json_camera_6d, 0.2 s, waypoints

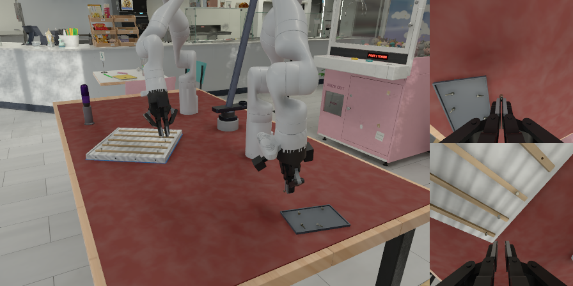R -189 -47 1190, 16 99 6, 88 -17 43, 12. L 199 111 855, 12 80 59, -19 -57 80, 2. Camera 489, 0 -93 -36
{"right": {"position": [-0.189, -0.047, 1.190], "rotation": [-0.439, 0.013, 0.899, 0.885, -0.171, 0.434], "gripper": 0.012}, "left": {"position": [0.199, 0.111, 0.855], "rotation": [-0.975, 0.210, -0.077, -0.186, -0.569, 0.801], "gripper": 0.002}}

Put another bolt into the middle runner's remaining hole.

{"right": {"position": [-0.185, -0.045, 1.142], "rotation": [-0.418, 0.128, 0.899, 0.884, -0.169, 0.435], "gripper": 0.012}, "left": {"position": [0.152, 0.099, 0.872], "rotation": [-0.999, 0.038, 0.024, -0.007, -0.654, 0.757], "gripper": 0.000}}
